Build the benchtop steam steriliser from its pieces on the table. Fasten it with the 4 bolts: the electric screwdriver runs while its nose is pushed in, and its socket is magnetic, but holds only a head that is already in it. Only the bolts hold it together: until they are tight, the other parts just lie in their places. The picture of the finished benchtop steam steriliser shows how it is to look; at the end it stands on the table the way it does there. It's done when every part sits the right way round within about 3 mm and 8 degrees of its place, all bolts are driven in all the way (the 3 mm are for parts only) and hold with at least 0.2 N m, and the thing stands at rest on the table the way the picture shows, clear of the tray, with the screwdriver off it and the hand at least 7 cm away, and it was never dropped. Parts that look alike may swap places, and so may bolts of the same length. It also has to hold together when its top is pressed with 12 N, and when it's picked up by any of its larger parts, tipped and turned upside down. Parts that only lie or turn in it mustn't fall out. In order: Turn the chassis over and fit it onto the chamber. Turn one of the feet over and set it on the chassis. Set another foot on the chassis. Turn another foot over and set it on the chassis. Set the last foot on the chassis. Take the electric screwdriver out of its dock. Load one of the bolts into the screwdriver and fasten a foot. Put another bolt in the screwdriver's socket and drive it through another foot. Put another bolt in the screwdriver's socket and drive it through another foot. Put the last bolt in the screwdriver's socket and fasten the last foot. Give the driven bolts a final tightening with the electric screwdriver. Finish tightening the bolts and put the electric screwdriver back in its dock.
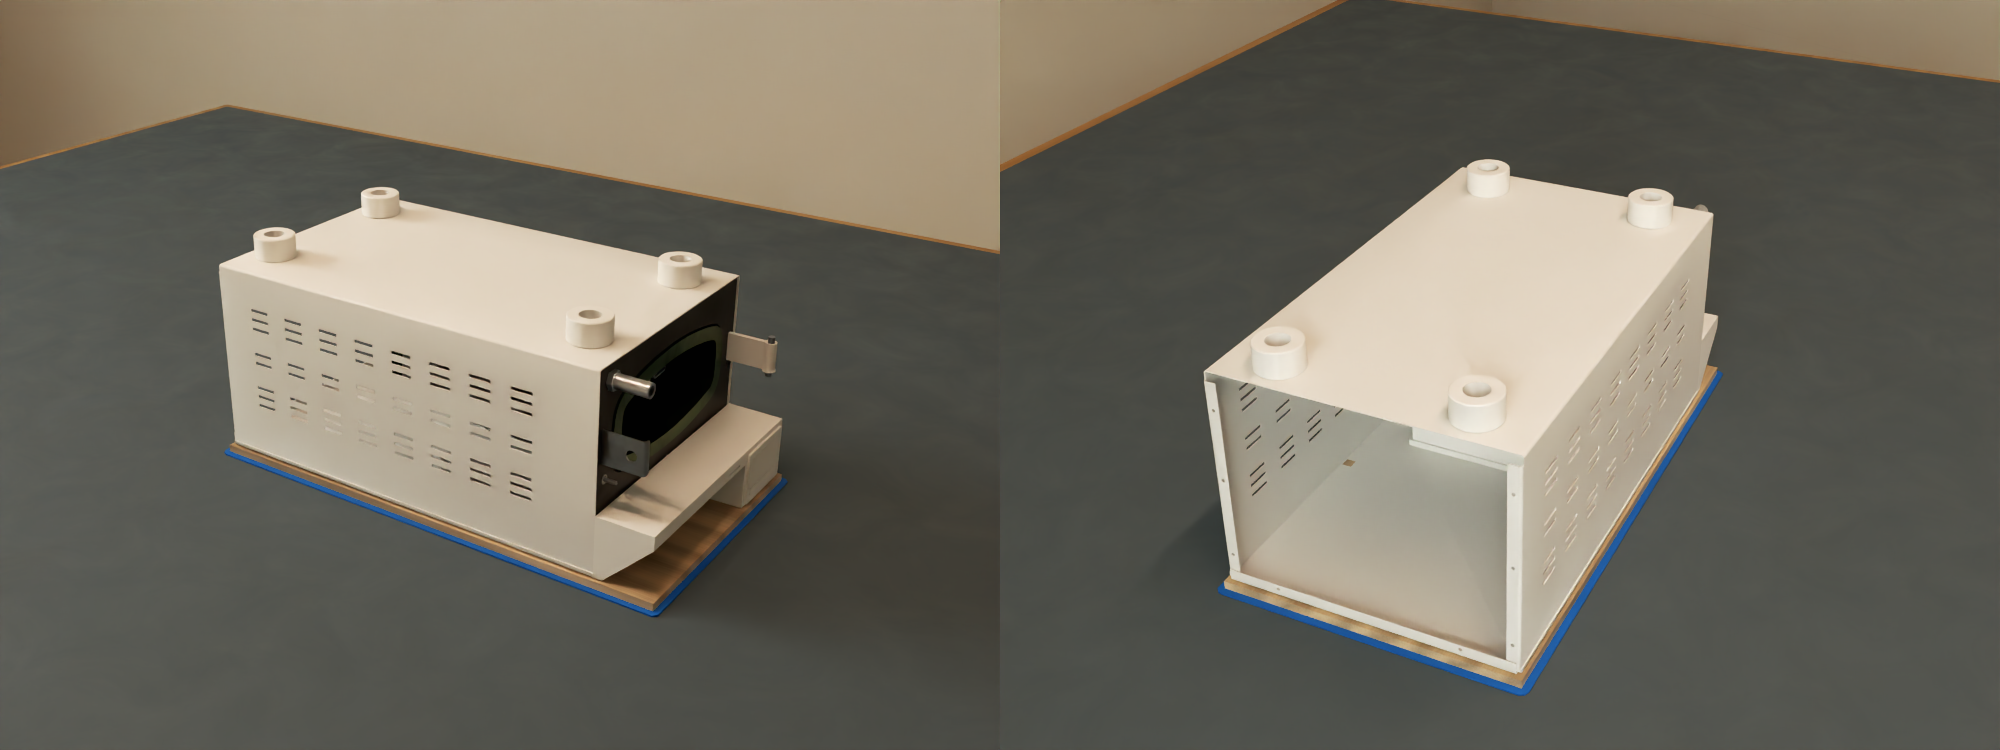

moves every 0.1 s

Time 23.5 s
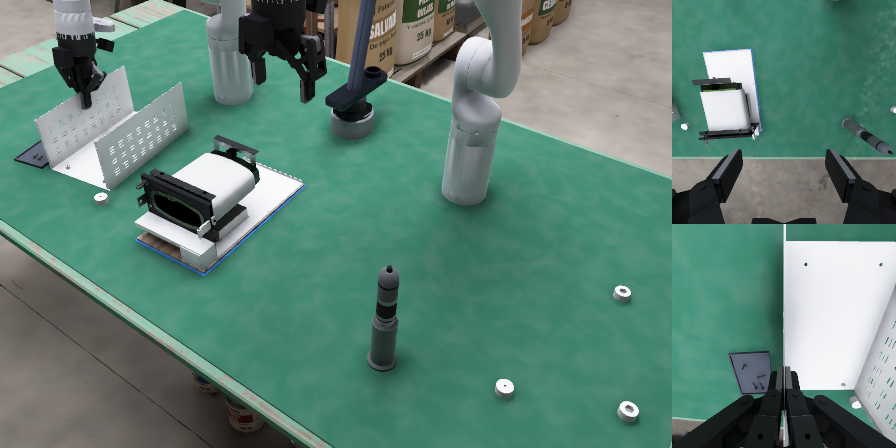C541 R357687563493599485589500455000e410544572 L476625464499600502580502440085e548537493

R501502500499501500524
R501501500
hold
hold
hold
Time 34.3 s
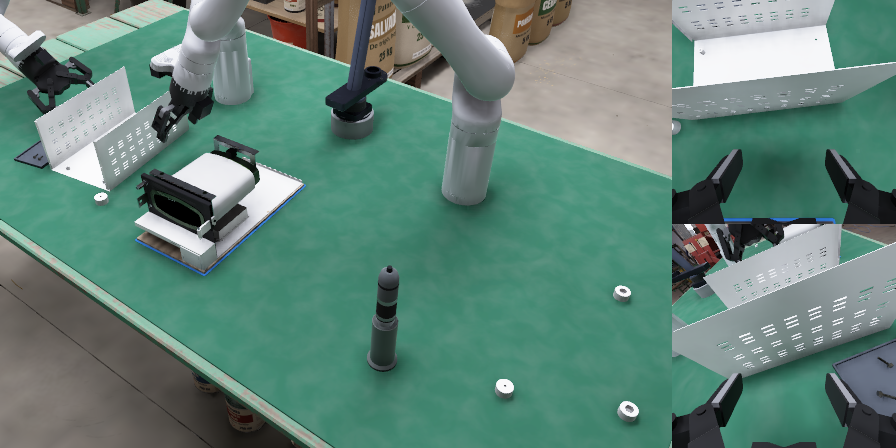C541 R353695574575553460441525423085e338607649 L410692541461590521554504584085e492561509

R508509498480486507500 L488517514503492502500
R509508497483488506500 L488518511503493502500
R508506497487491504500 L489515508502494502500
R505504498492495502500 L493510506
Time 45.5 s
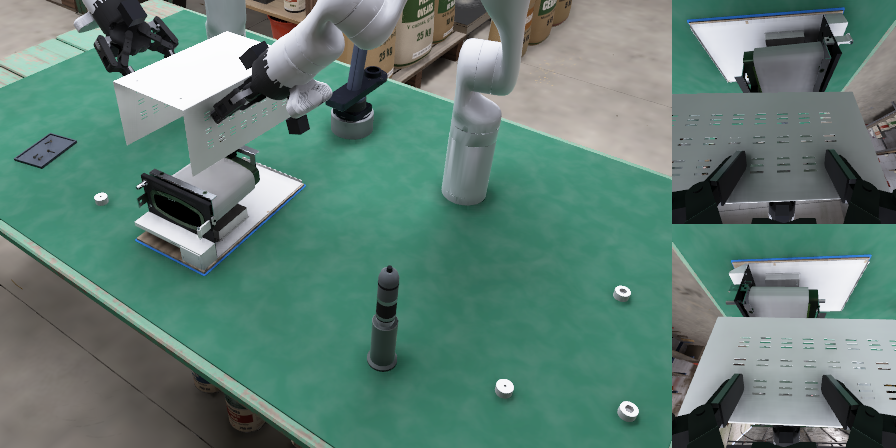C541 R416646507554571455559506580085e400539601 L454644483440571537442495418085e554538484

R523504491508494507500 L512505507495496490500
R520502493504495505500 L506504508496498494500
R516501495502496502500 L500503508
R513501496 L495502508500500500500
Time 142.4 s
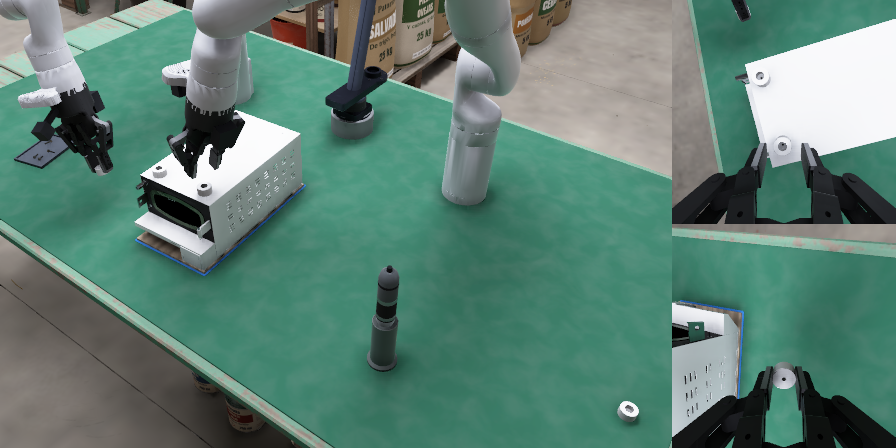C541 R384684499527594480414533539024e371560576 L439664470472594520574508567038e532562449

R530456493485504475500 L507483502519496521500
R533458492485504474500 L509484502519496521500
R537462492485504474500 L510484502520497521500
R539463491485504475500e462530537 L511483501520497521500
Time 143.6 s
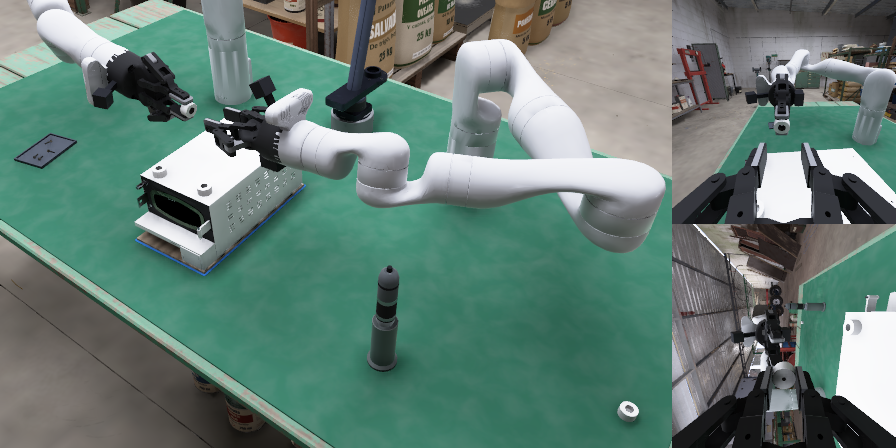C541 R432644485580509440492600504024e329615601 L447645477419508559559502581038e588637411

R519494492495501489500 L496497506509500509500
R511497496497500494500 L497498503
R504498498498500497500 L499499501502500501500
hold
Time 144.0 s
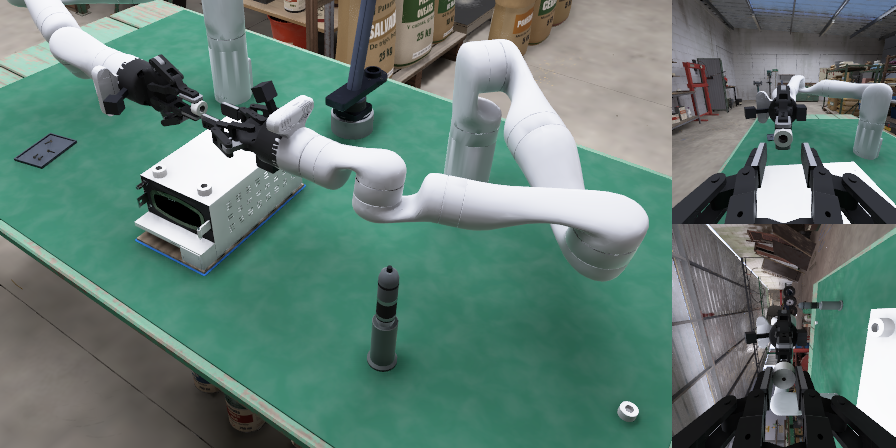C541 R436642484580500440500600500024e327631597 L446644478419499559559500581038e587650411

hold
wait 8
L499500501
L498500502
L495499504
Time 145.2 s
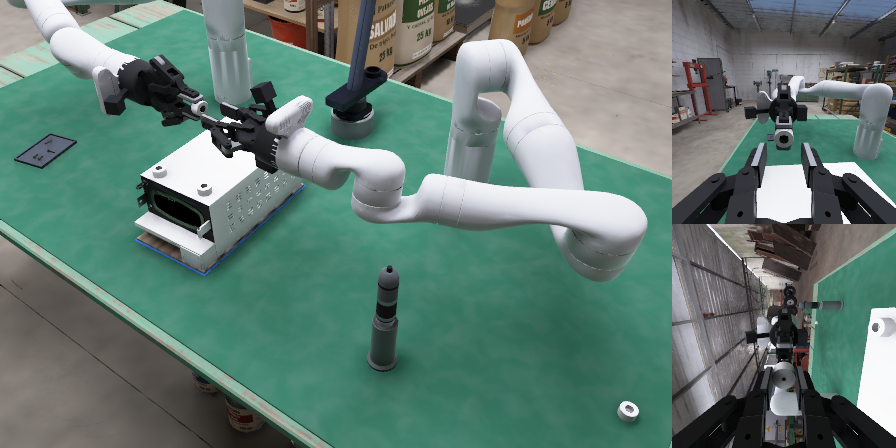C541 R436642484580500440500600500024e327632597 L446644478419499559559500581038e587651411

L493499505
L491499506
L491500507
L491499506
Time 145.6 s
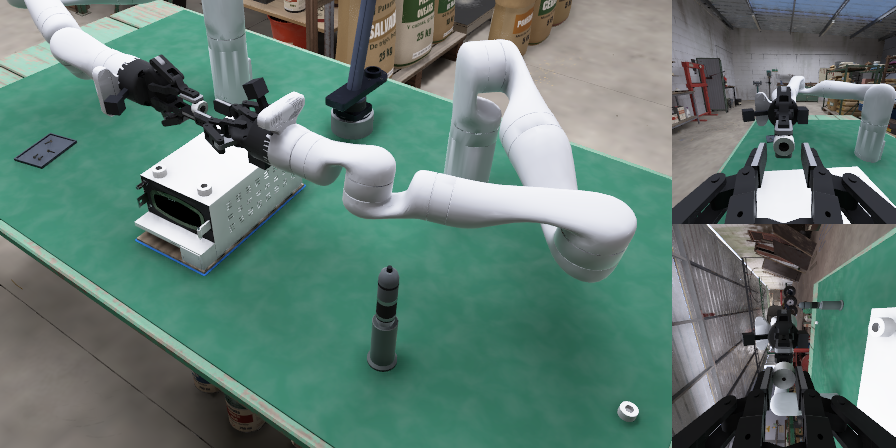C541 R436642484580500440500600500024e327632597 L442644481419500559559500581038e582650410

L493499505
L495499504
hold
hold
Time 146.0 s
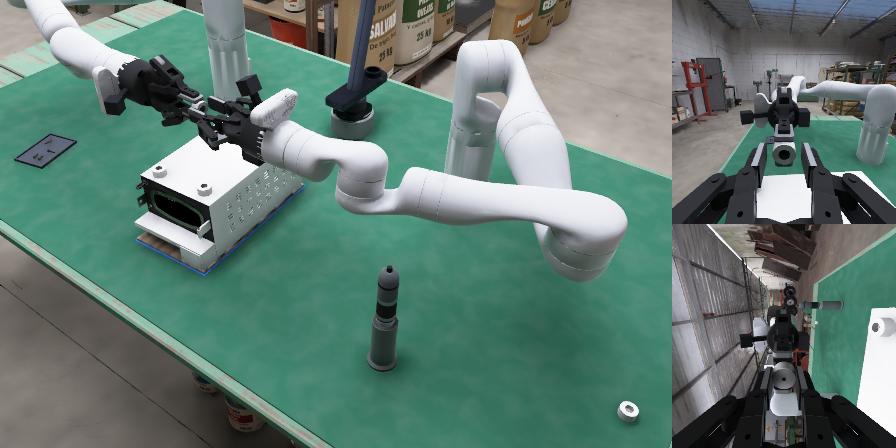C541 R436642484580500440500600500024e327632597 L440644483419500559559500581038e579649410

L500500500500500501461
hold
L500500500500500500500
hold
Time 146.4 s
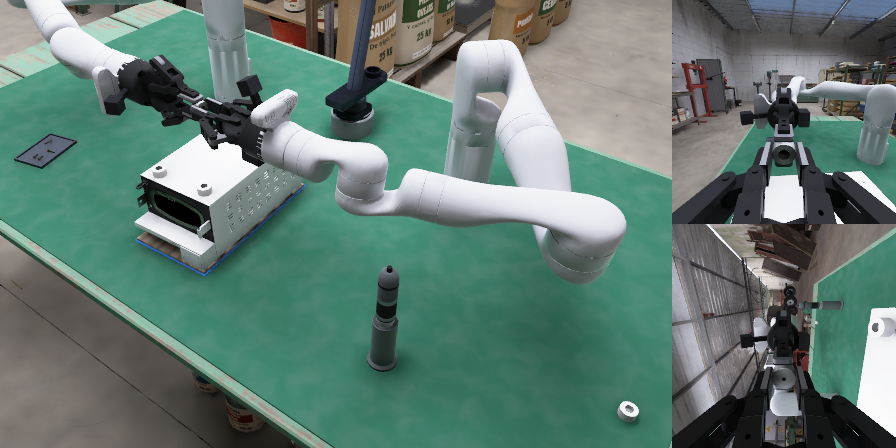C541 R436642484580500440500600500024e327632597 L440644483419499559559501581025e579650410

hold
hold
hold
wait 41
R500500500500500500514
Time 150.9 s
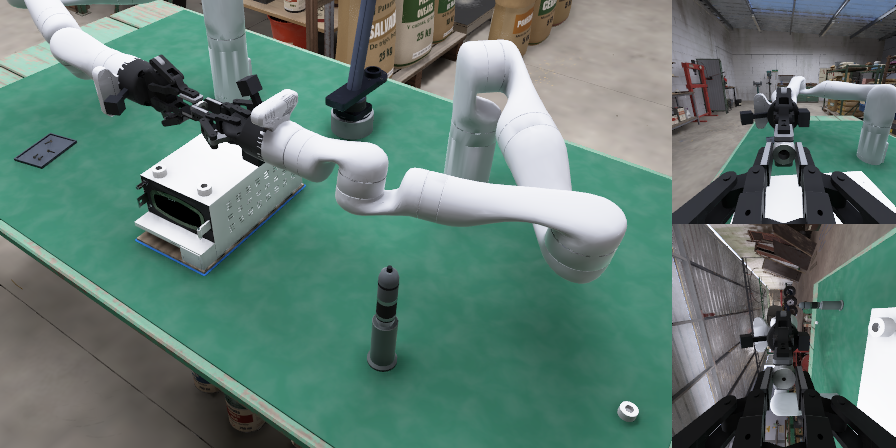C541 R436642484580500440500600500024e327632597 L440644483419499559559501581024e579650410

hold
hold
hold
R498500501
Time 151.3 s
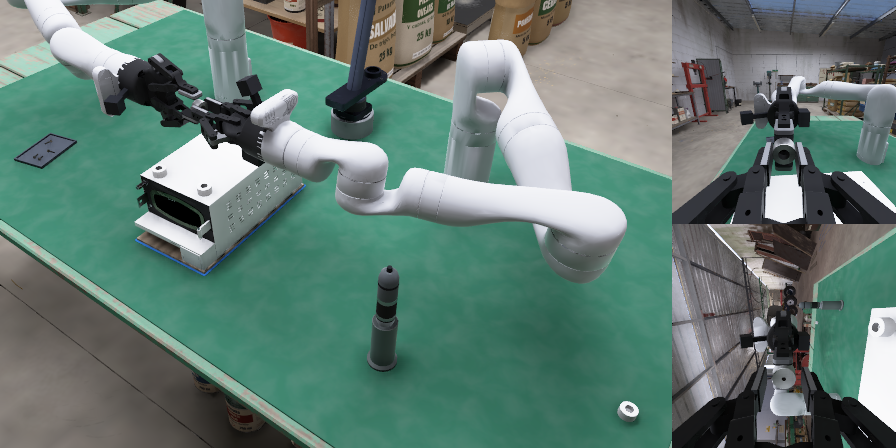C541 R436642484580500440500600500038e327632597 L440644483419499559559501581024e579650410

R495500503
R491501506501500501500
R487501510503500503500 L500500501499500499500
R483501511505500507500 L502501503497500498500
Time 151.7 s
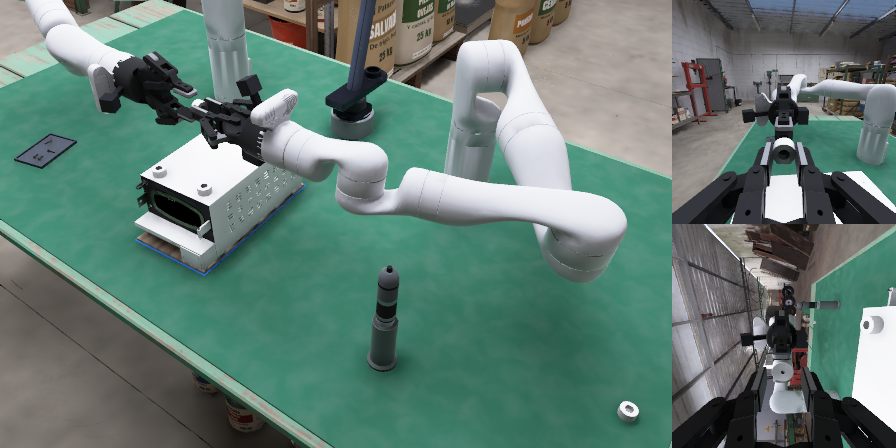C541 R432643486580502440499600502038e327627601 L440644483419500559559501581024e579649410

R483503509508500511500 L505503506494500496500
R484505506511500515500 L508506510490501493500
R486506503513499518500 L511507515485501489500
R487508499514499520500 L513508519482501487500
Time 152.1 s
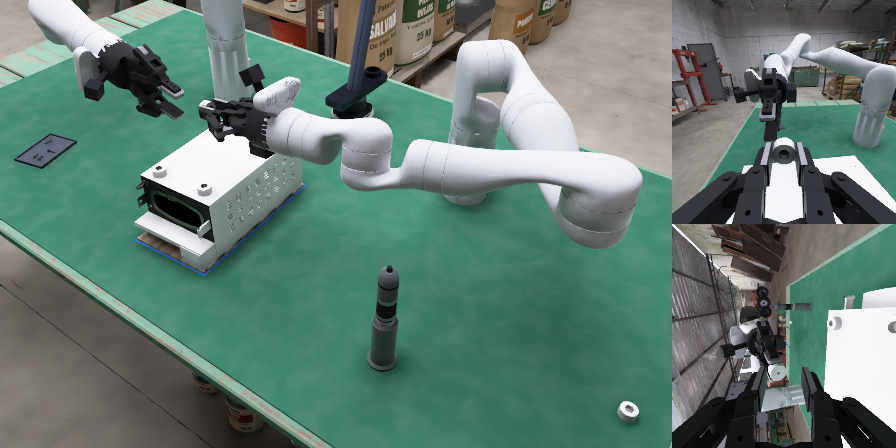C541 R426644489578522441482597514038e335595604 L443646486420512559560505580024e580628410

R489509496515499520500 L515507520480502486500
R490510494515500520500 L516507520480503486500
R491511492515500521500 L517506521480503485500
R493511490515500521500 L517507522480504485500
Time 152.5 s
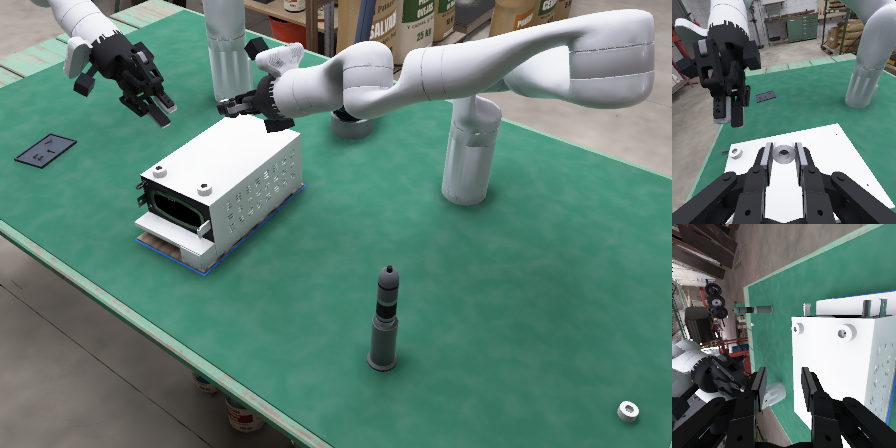C541 R421650486565559451453581536038e359564595 L450649496429547552565515574024e575585423

R494511490516500521500 L517506521480505485500
R494512491516500521500 L517506521481506484500
R494513492515500522500 L516506521481506484500
R495514492515500522500 L516508521481506483500
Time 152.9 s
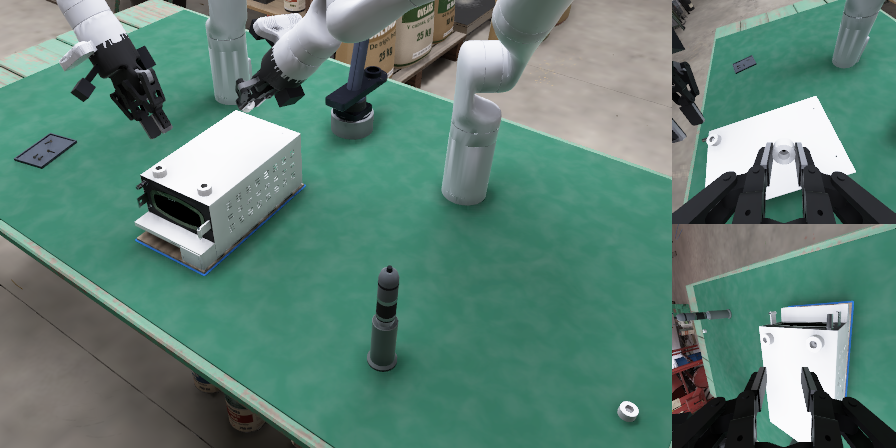C541 R419655483547581465436558549038e383551580 L456652503444572542573519566024e566555450

R497514493516500522500 L517509521482507483500
R497515495516500521500 L516509519483507484500
R497515496514500520500 L515510517483507484500e465485537
R497515498513500518500 L513512516484507484500e459496520
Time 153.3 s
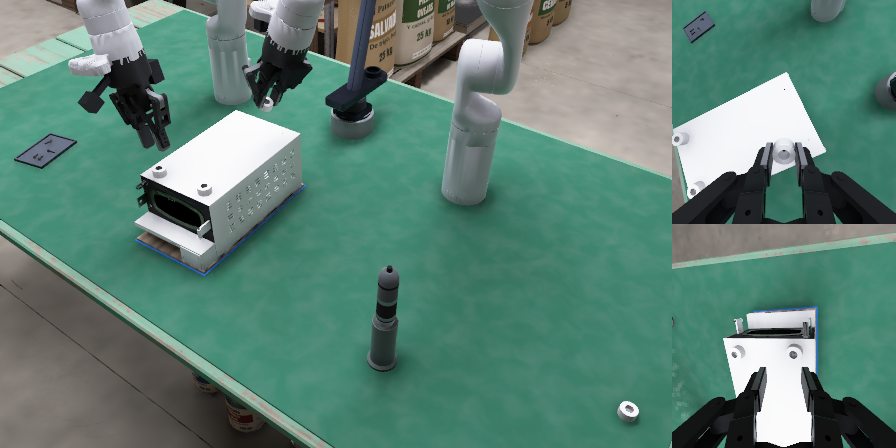C541 R417662480518598487422522559038e399550565 L464657513470593523584515552024e552543472

R499512498511499515500 L511515512485506484500e451506507
R500510499508499512500 L509517510486506484500e445512502
R500508500505500508500 L507516506488506487500
R501506500503500505500 L505514505491505490500
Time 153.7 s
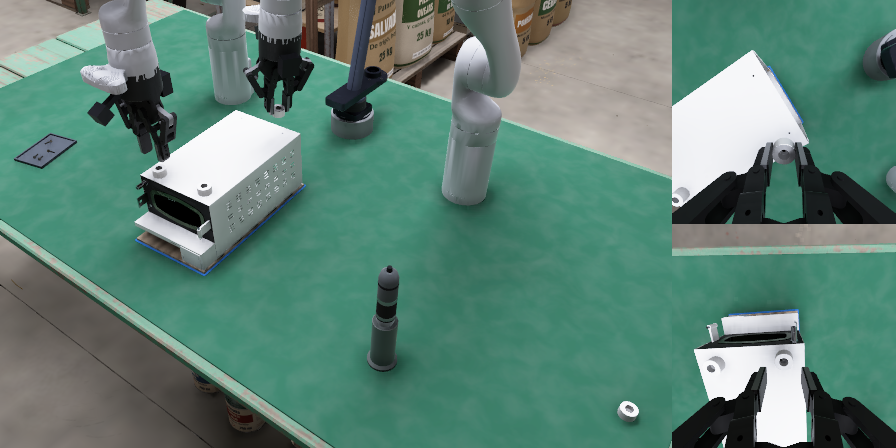C541 R416666480502600499420502560038e407553555 L468663516492600506591505542024e532546474

L503509503494503494500
L501505502497501497500
hold
hold
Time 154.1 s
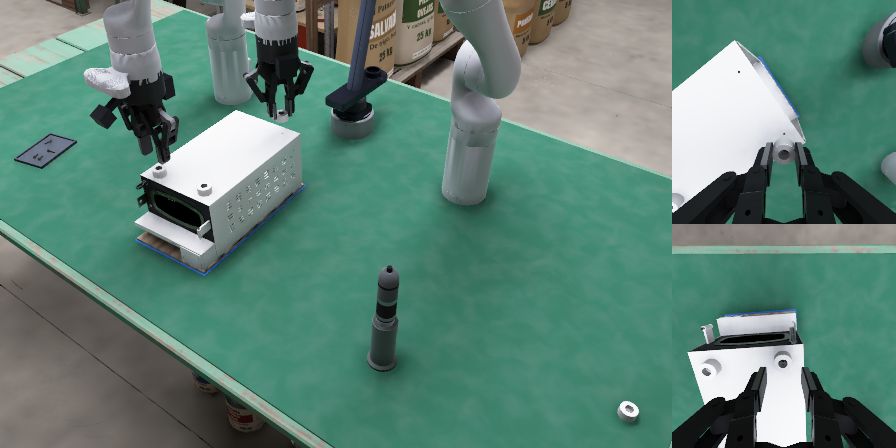C541 R416666480499600500420500560038e408554554 L469666517498600500592501539024e526548476

hold
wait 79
R500502500 L500502500
R500505501 L500506500
R500509501 L500511500
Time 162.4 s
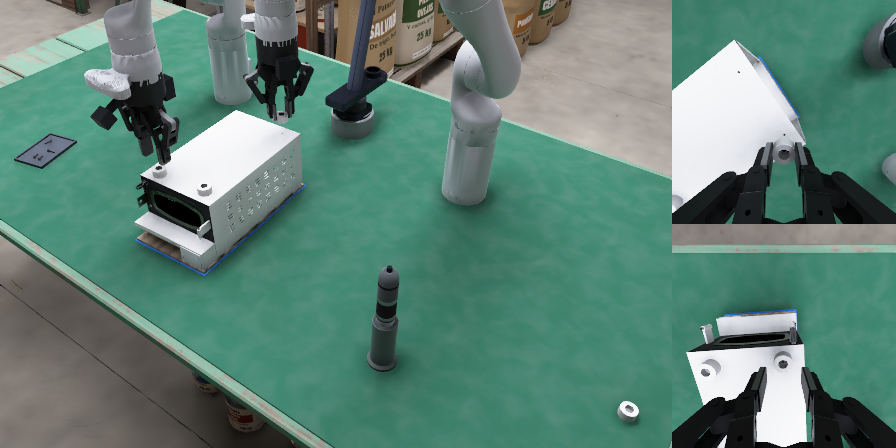C541 R416667480499600500420500560038e408554554 L469666517498600500592501539024e525548476

R500512500 L500514500
R500512499 L500513500500501500500
R500511499e495505495 L500511500
R500508499 L500508500500500500500
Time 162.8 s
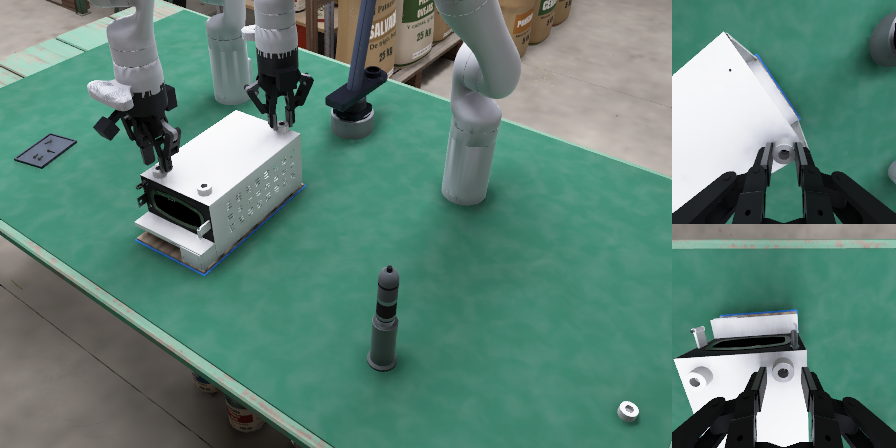C541 R416672480499600500420500560038e407556552 L469672517499600500592501539024e522550476

R499506500 L500506500
R500503500
R500502500 L500501501
hold
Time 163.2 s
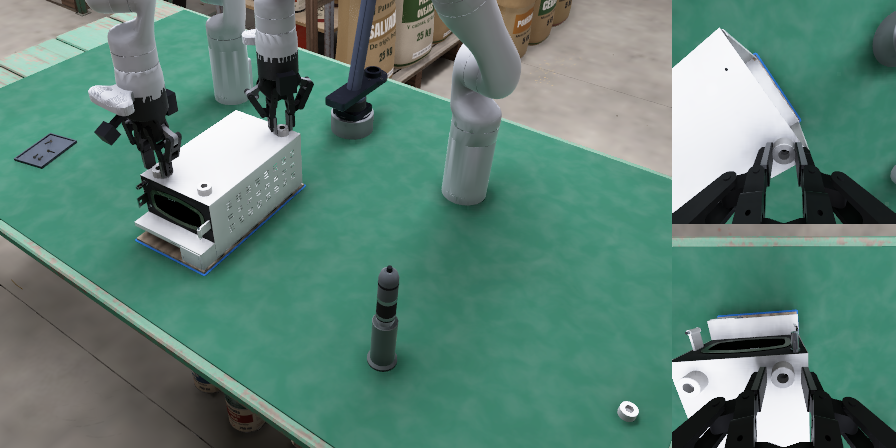C541 R416674480499600500420500560038e407556551 L469673517499600500592501539024e521550475

hold
hold
R500500500500500500461 L500500500500500500515
L500500500500500500514
hold
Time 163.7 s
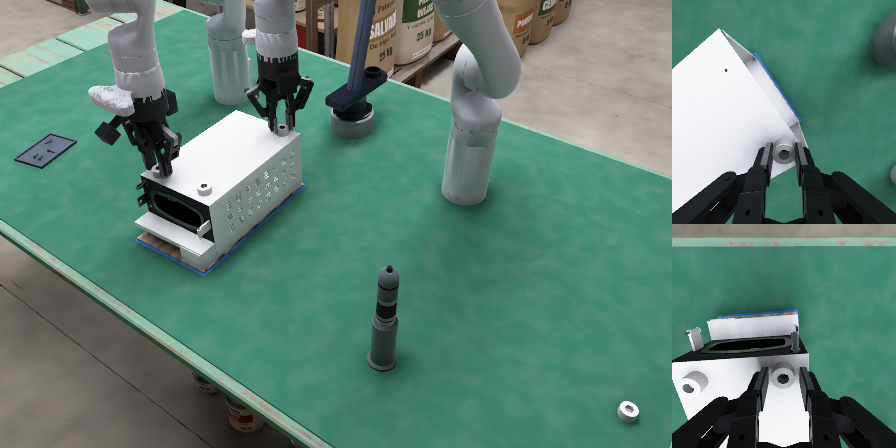C541 R416674480499600500420500560025e407556551 L469674517499600500592501539032e521550476

hold
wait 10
R500499500
R501499501
R502498502
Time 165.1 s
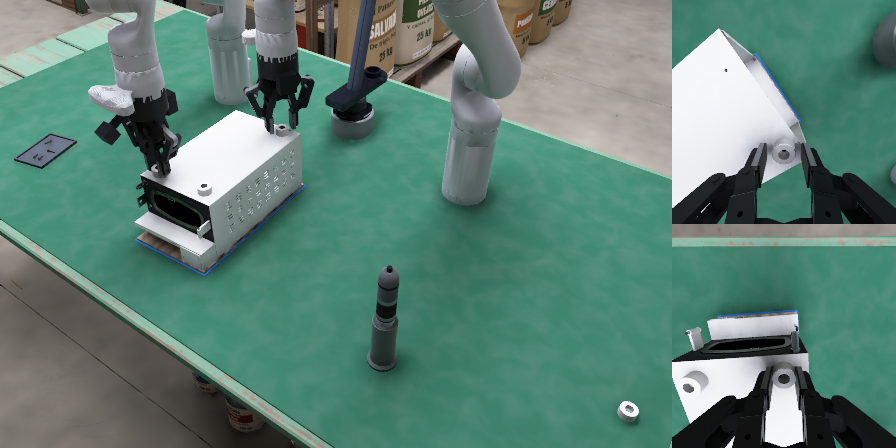C541 R416674480499600500420500560024e407556551 L469674517499600500592501539038e521550476

R502499502
R501500501
R501501501
R500502501
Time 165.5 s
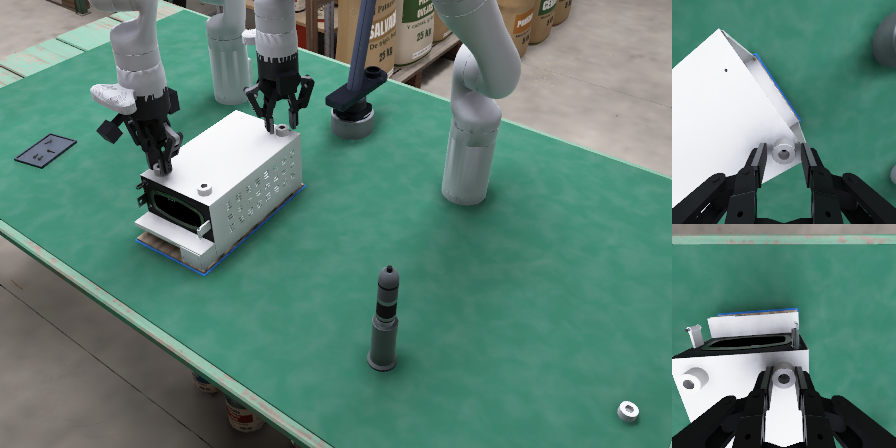C541 R417674481499600500420500560024e407556552 L469674517499600500592501539038e521550476

R500501500500500500515
R499500500500500500514
hold
R500500500
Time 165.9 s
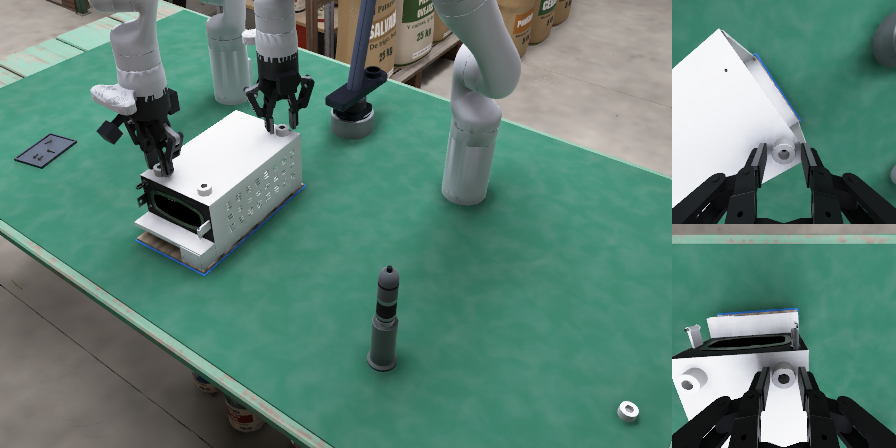C541 R417674481499600500420500560040e407556552 L469674517499600500592501539038e521550476

hold
hold
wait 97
R500498500 L500498499
R499494501500500500470 L501494499
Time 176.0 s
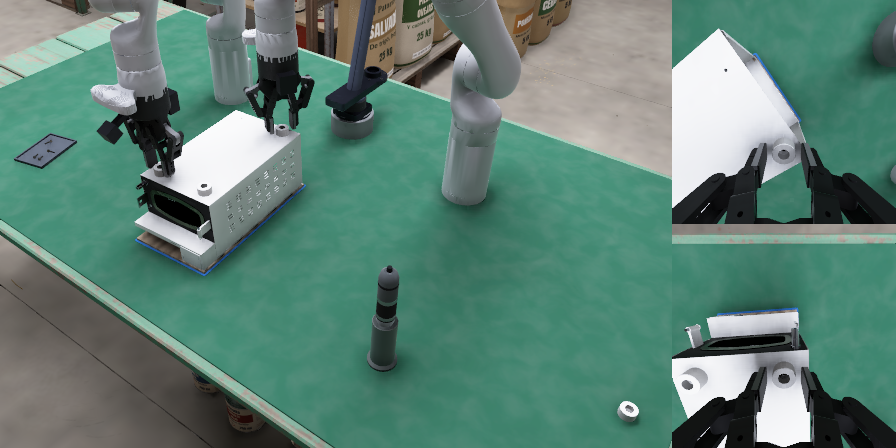C541 R417674481499600500420499560038e407556552 L469673517499600500592501539038e521550476

R496488503500499500500 L504488496500499500500
R491483505500498500500 L508483491500497500500
R483481511500496500500 L515480483500495500500
R474481518500494500500 L523481475500494500500
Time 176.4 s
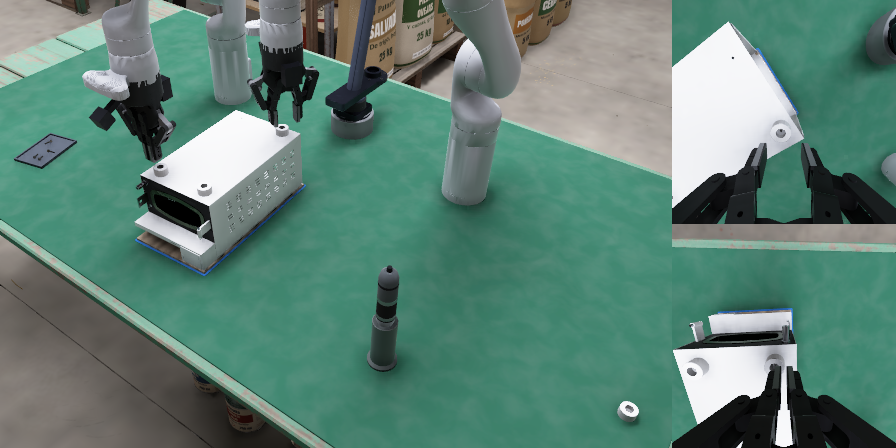C541 R414667483499600500418500557007e406553557 L473667514498600500591501542038e530546476

R465486524500494499500 L530485469500493499500
R461494527501493499500 L534491465501493499500
R459501528501493500500 L535495463501493499500
R460505528500493500500 L535498463500492499500
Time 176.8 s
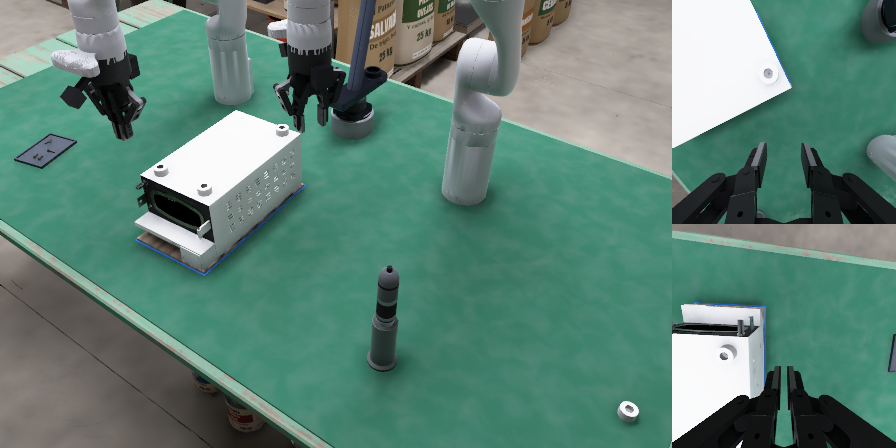C541 R398664494500600500413500549007e400549567 L486662499498600500586501551038e550540479

R461508527500493500500 L534500465500492500500
R463510527500493500500 L535501466500493499500e536495513
R464509526500494500500 L534502466500493499500
R463511527500494500500 L534502465500492499500
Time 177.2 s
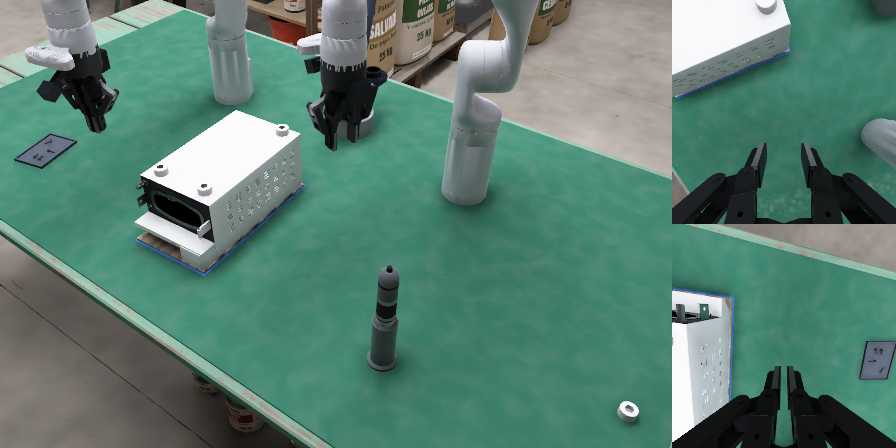C541 R382668506500600500408500540007e394548575 L500662485498600500580501560038e566538485

R463512526500493500500e480503516 L534503464500492500500
R461514527500493500500 L535503464500492499500
R459515527500493500500 L536504462500492499500
R459517527500493500500 L537505462500492499500
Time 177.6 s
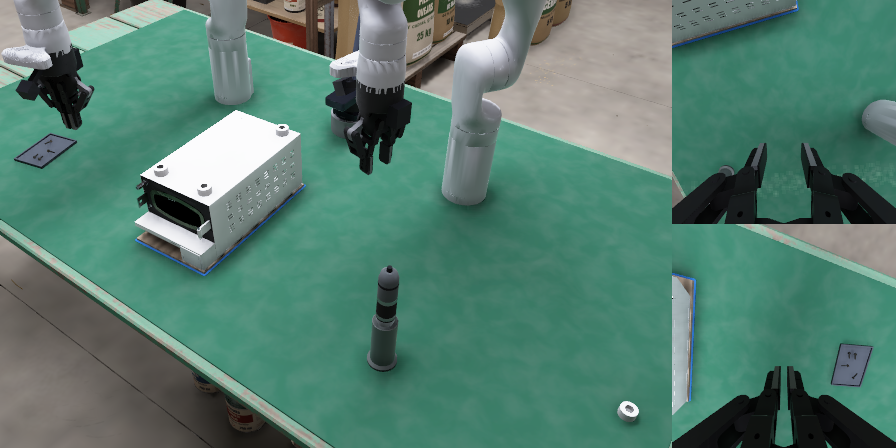C541 R368673515500600500405500531007e385549582 L513663472498600500573501568038e577538488

R460519527500493500500 L538506461499492500500
R460521528500493500500 L537507462499492500500e524507492
R461521528500493500500 L537508463500492499500
R462523527500493500500 L536508463500492499500
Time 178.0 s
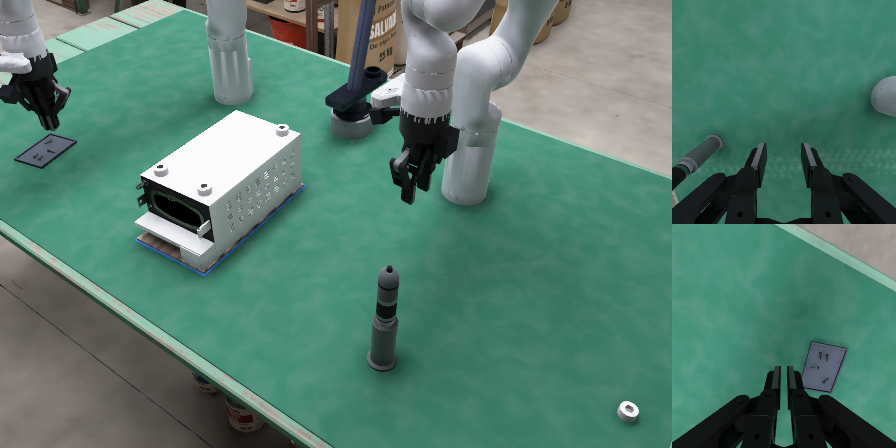C541 R351681527500600500402500521007e375553587 L528666456498600500565501576038e588541485

R464525525500493500500 L536509462499492499500
R467528522500493500500 L536509462499492500500
R470528519500493501500 L537509462499492500500
R477525514500494501500 L538508462499492499500
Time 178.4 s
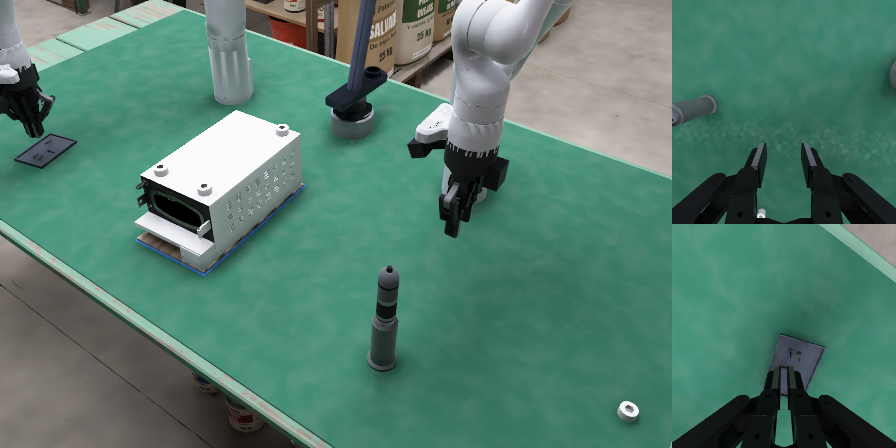C541 R336693538501600500400501509007e364560591 L546670438498600500555501584038e597545479

R484520510500496501500 L537509463499492499500
R492512504 L536510463500492499500
R496506503500499500500 L535511463500492499500
L535512462499492500500
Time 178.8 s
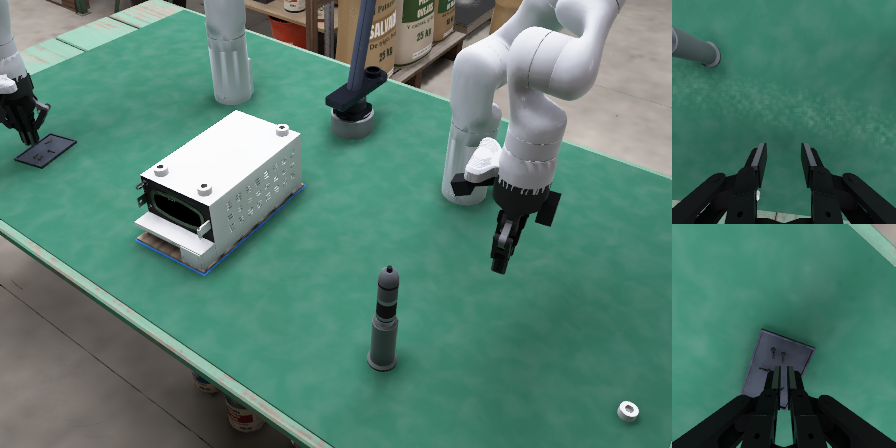C541 R331699541500600500400500505007e360564591 L561674422498600500544500590038e605551473

L535512461499492500500e519519481
L535513461500492499500
L535513462500492499500
R500500500 L536514463499492499500
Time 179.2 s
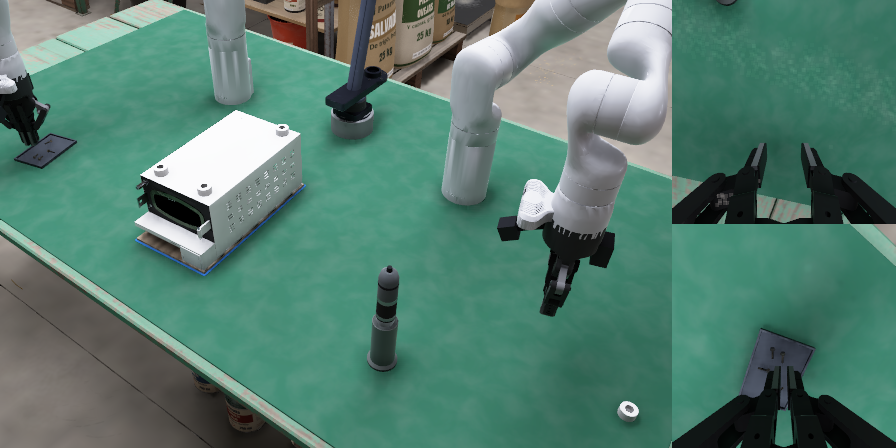C541 R331699541500600500400500505007e360564591 L576679406498600500534500594038e612560464

L537514463499492499500e516523482
L534516464499492500500
L533519466499492500500
L530522468500492499500
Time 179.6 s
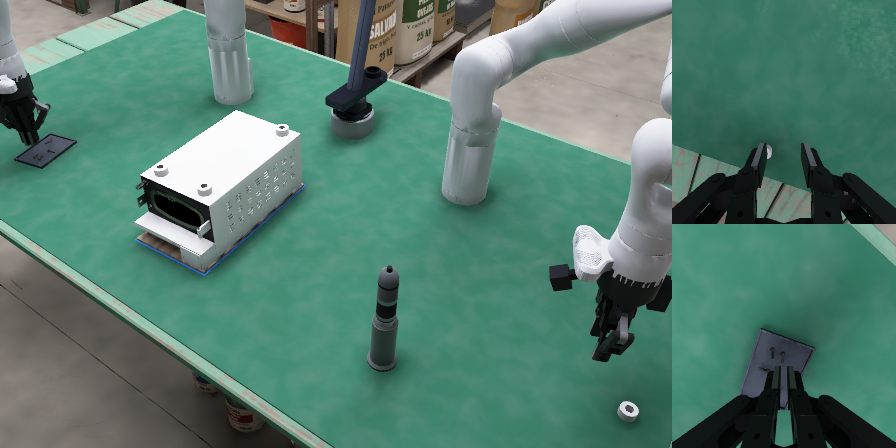C541 R331699541500600500400500505007e360564591 L590685393498600499523501597038e619570456

L527523470500493499500
L520521476499494500500
L515518483499496500500
L506511489499498499500
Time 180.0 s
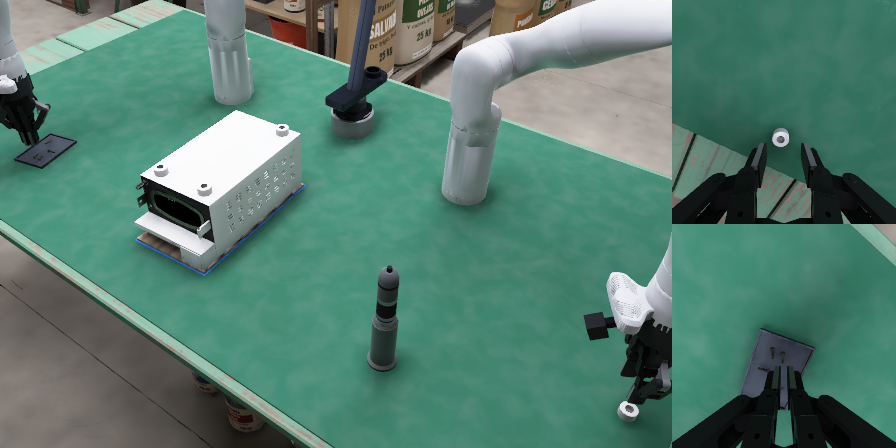C541 R331699541500600500400500505007e360564591 L601695381498600500513501599038e621580448

L503505495
L500501498
hold
hold
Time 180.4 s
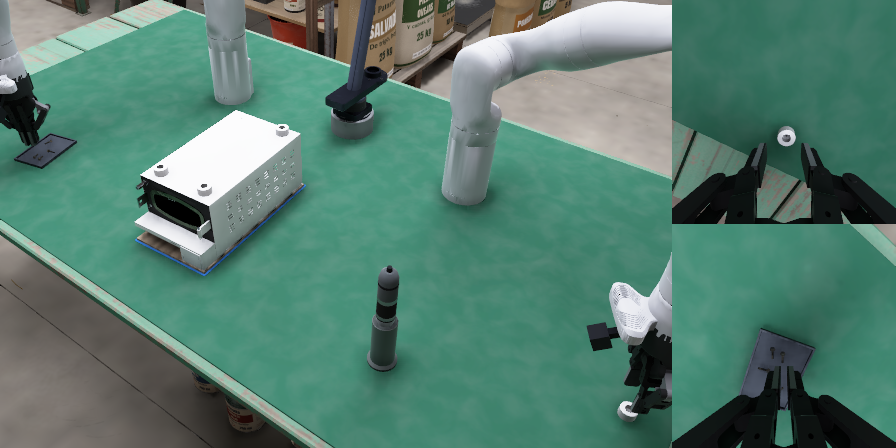C541 R331699541500600500400500505007e360564591 L602697379499600499513501599038e621581447

L500500501
hold
hold
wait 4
L500501500
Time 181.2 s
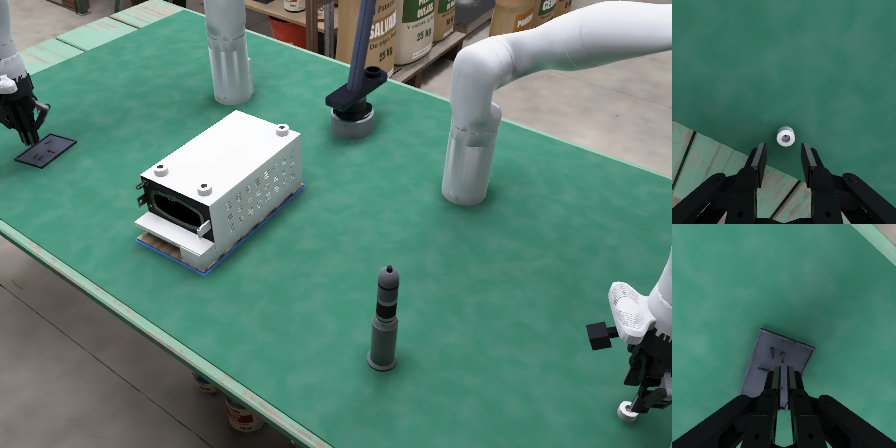C541 R331699541500600500400500505007e360564591 L602697380499600499513501599038e621581447

L500504500
L501509501
L502515501
L502517501
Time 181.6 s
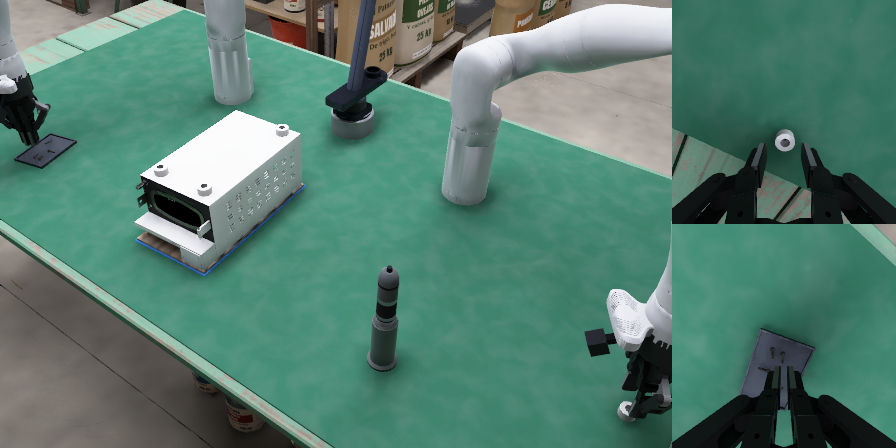C541 R331699541500600500400500505007e360564591 L602701380499600499513501599038e622582447

L501516501
L500513500
L500511500
L500507500
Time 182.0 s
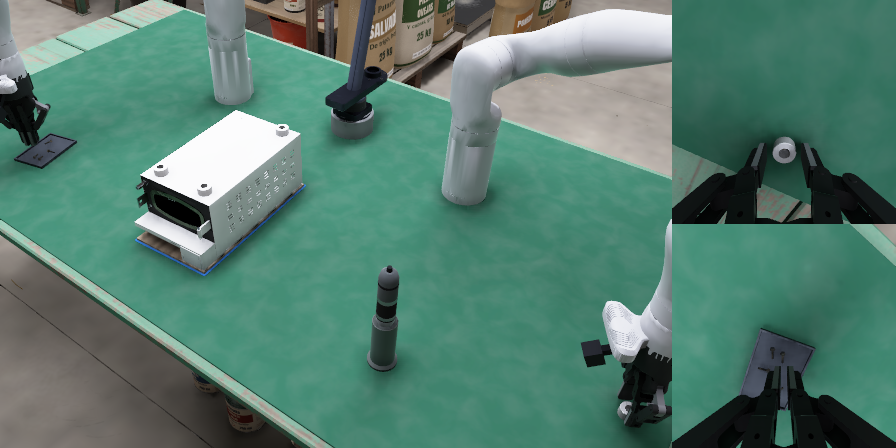C541 R331699541500600500400500505007e360564591 L602706380499600499513501599038e622585445

L500503500e504505500
L500501500
L501501500
hold
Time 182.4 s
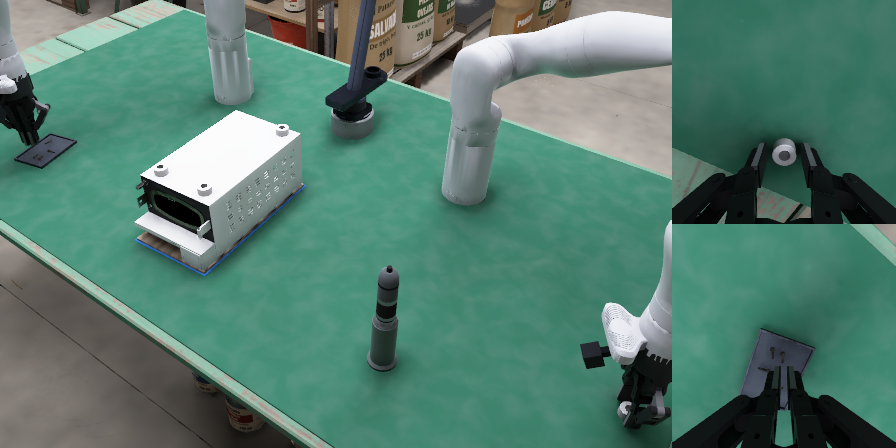C541 R331699541500600500400500505007e360564591 L602707380499600499513501599038e623587445

L500500500500499500462
hold
L500500500500500500500
hold
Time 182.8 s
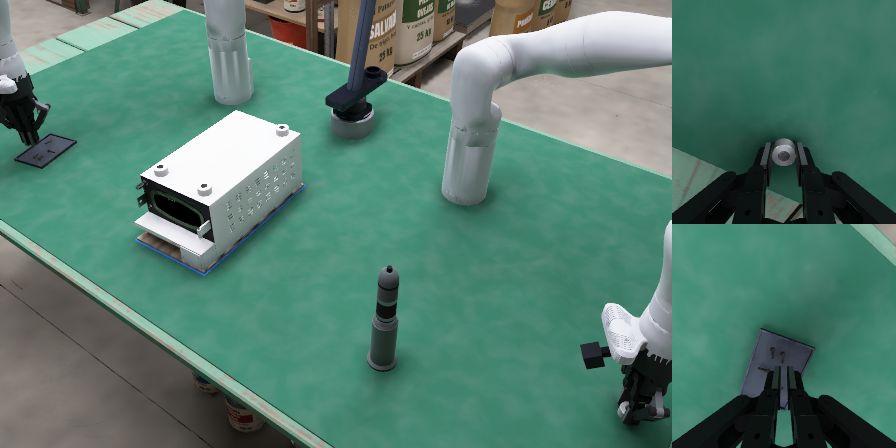C541 R331699541500600500400500505007e360564591 L602707380499600499512501599024e623586445

hold
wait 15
L500499500
L500496501
L499492501
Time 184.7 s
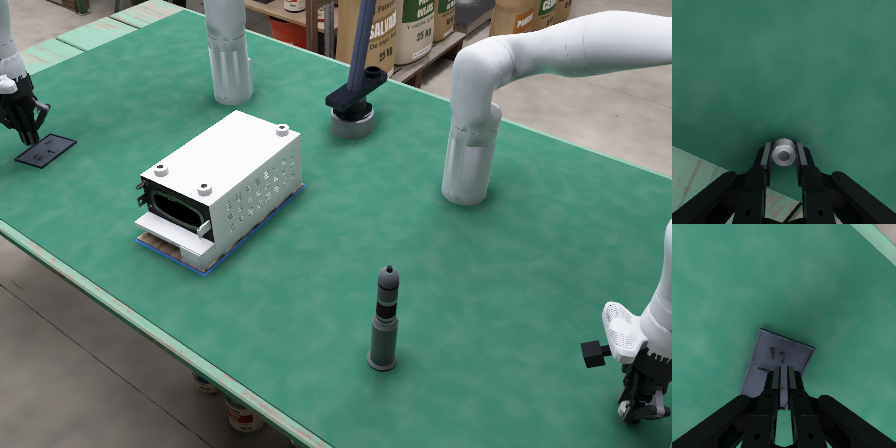C541 R331699541500600500400500505007e360564591 L602706380499600499512501599024e623586445

L496484504
L492476508
L486469514
L480468521
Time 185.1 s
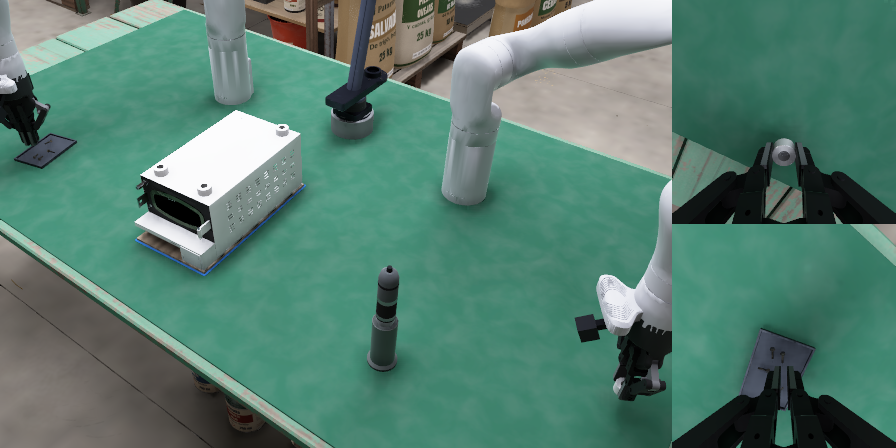C541 R331699541500600500400500505007e360564591 L598696385499600499512501599024e621579449

L473471527
L468473530
L465478533
L464480533e485475520
